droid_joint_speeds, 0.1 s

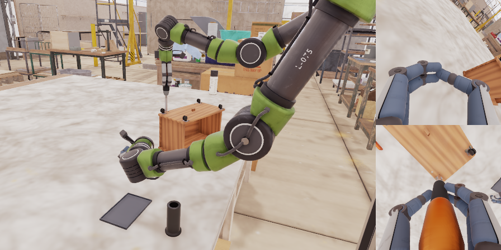R joints -9 49 59 -33 -85 -128, 765 -175 320, -2 -2 -100, -68 73 0, 19, tips 0 -18 144, 12 19 146, -12 18 146. L joints 7 17 51 99 -68 17, 702 131 127, 81 -40 -42, -16 -86 49, 0, tips 0 4 129, 12 -3 130, -12 -5 131. Torso joints 715. Base. Camera 69 776 565, 48 -80 -35, -85 -53 4

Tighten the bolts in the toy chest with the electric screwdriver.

[0.02, 0.10, -0.15, 0.01, 0.06, 0.01, 0.96, 0.000, 0.000, 0.000, 0.000, 0.000, 0.000, 0.000, 0.000, 0.000, 0.00, -0.01, 0.02, 0.00, 0.00, 0.00, 1.00, 0.000, 0.000, 0.000, 0.000, 0.000, 0.000, 0.000, 0.000, 0.000, 0.002, 0.000, 0.000, 0.00]
